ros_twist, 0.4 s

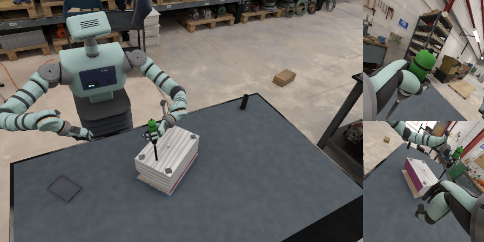R 468 -148 296, -18 8 -98, 36 93 1, 4, tips 15 27 91, 15 52 91, 6 37 62. L 608 87 367, -15 -95 -28, -97 20 -16, 0, tips 12 -34 103, 17 -39 104, 4 -37 101. Base. Camera 1314 -112 1151, -64 34 -69, 42 90 5

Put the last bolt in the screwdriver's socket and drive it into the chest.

right_twist: {linear: {x: 0.000, y: 0.000, z: 0.000}, angular: {x: 0.00, y: 0.00, z: 0.00}}
right_gripper: {position: 0.004}
right_thumb: {thumb_x: 0.000, thumb_y: 0.000, thumb_z: 0.000}
right_index: {index_x: 0.000, index_y: 0.000, index_z: 0.000}
right_middle: {middle_x: 0.000, middle_y: 0.000, middle_z: 0.000}
left_twist: {linear: {x: 0.105, y: 0.059, z: -0.046}, angular: {x: -0.10, y: 0.47, z: 0.22}}
left_gripper: {position: 0.000}
left_thumb: {thumb_x: 0.000, thumb_y: 0.000, thumb_z: 0.000}
left_index: {index_x: 0.000, index_y: 0.000, index_z: 0.000}
left_middle: {middle_x: 0.000, middle_y: 0.000, middle_z: 0.000}
cmd_vel: {linear: {x: 0.000, y: 0.000}, angular: {z: 0.000}}
